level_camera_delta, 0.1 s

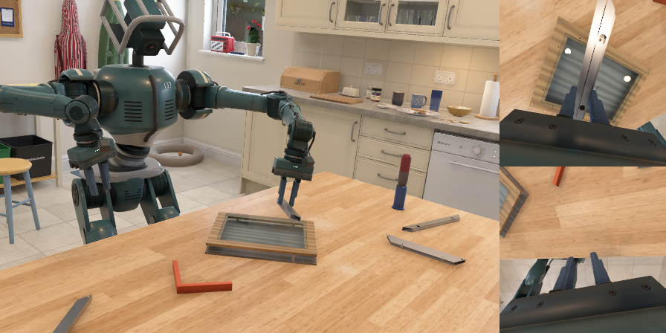R -356 426 1186, 17 98 9, -57 17 -81, 29. L 141 480 1331, -12 98 -15, -98 -14 -10, 23. Base. Camera 614, 2 28 96, 100 -7 0

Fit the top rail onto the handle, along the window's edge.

R456504503493499512500 L548508511509513491478
